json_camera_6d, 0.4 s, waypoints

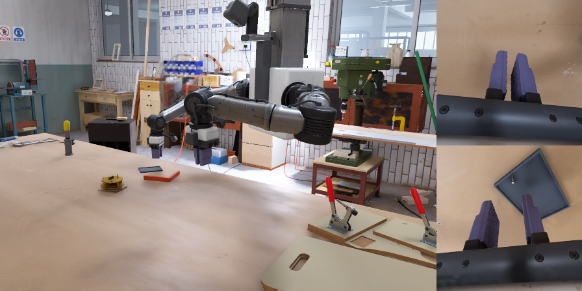R -316 50 1971, -1 98 22, -14 21 -97, 31. L -45 44 1145, 5 96 27, 69 17 -70, 10. Base. Camera 557, 1 -98 -22
{"right": {"position": [-0.316, 0.050, 1.971], "rotation": [0.990, 0.045, -0.134, -0.141, 0.214, -0.967], "gripper": 0.031}, "left": {"position": [-0.045, 0.044, 1.145], "rotation": [0.722, -0.220, 0.656, 0.690, 0.166, -0.704], "gripper": 0.010}, "base": [0.000, 0.000, 0.000]}

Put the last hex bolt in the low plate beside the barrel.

{"right": {"position": [-0.308, 0.068, 1.967], "rotation": [0.976, -0.191, -0.100, -0.053, 0.241, -0.969], "gripper": 0.031}, "left": {"position": [-0.045, 0.044, 1.145], "rotation": [0.722, -0.220, 0.656, 0.690, 0.166, -0.704], "gripper": 0.010}, "base": [0.000, 0.000, 0.000]}
